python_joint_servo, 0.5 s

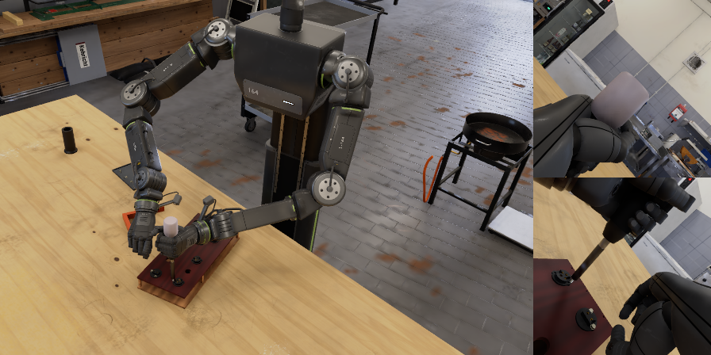R joints 49 36 -82 84 18 -26 50, 579 -95 847, 22 13 -97, 84 48 26, 2, tips 15 28 91, 15 50 92, 6 37 62, -8 34 56, -18 33 50. L joints 32 12 -62 68 -95 -32 -142, 611 -50 967, 50 -86 8, -86 -50 -11, 0, tips 30 -53 87, 17 -30 59, 5 -29 59, -8 -25 56, -18 -25 53. Torso joints 817. Base. Camera 1280 594 1787, -73 -37 -57, -50 86 8
right.servo_j([0.849, 0.629, -1.423, 1.462, 0.314, -0.458, 0.880])
right.gripper.move(0.002)
right.move_thumb(0.015, 0.028, 0.091)
right.move_index(0.015, 0.050, 0.092)
right.move_middle(0.006, 0.037, 0.062)
right.move_ring(-0.008, 0.034, 0.056)
right.move_little(-0.018, 0.033, 0.050)
left.servo_j([0.551, 0.208, -1.083, 1.184, -1.651, -0.563, -2.479])
left.gripper.move(0.000)
left.move_thumb(0.030, -0.053, 0.087)
left.move_index(0.017, -0.030, 0.059)
left.move_middle(0.005, -0.029, 0.059)
left.move_ring(-0.008, -0.025, 0.056)
left.move_little(-0.018, -0.025, 0.053)
torso.move(0.817)
base.move(0.000, 0.000, 0.000)

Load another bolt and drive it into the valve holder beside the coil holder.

right.servo_j([0.849, 0.629, -1.422, 1.462, 0.313, -0.458, 0.880])
left.servo_j([0.552, 0.215, -1.091, 1.174, -1.663, -0.567, -2.459])
left.move_thumb(0.028, -0.055, 0.085)
left.move_index(0.018, -0.040, 0.048)
left.move_middle(0.004, -0.038, 0.049)
left.move_ring(-0.009, -0.035, 0.045)
left.move_little(-0.018, -0.034, 0.038)
